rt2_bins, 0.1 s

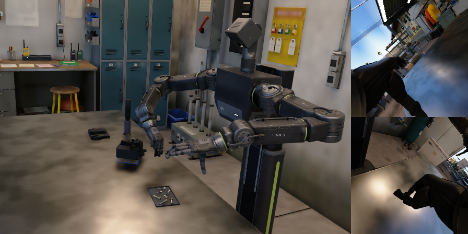R 409 -145 85, 0 2 -100, -23 97 1, 0, tips 13 33 104, 13 54 105, 5 38 53, -9 36 47, -18 35 43. L 543 371 257, 39 -16 -90, -84 34 -43, 81, tips 12 28 93, 18 -106 93, 3 -106 95, -10 -106 92, -25 -102 73. Base. Camera 1024 1227 699, -44 -85 -28, -90 44 6

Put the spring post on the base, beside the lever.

0 133 116 136 129 128 115 255 128 128 128 128 128 128 128 128 128 128 128 128 128 128 128 128 128 128 128 128 128 0 128 128 128 128 128 128 128 128 128 128 128 128 128 128 128 128 128 128
